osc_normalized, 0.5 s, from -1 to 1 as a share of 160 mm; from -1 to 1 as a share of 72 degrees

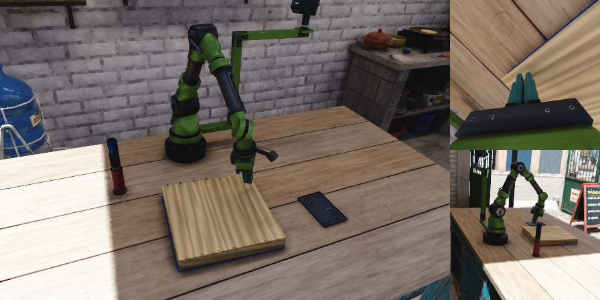R 342 112 86, -12 24 -96, 80 -55 -24, 6. Camera 1088 -319 751, -76 35 -55, 39 92 5

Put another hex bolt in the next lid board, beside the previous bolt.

[-0.444, -0.375, -0.016, -0.279, 0.033, -0.173, 1.00]
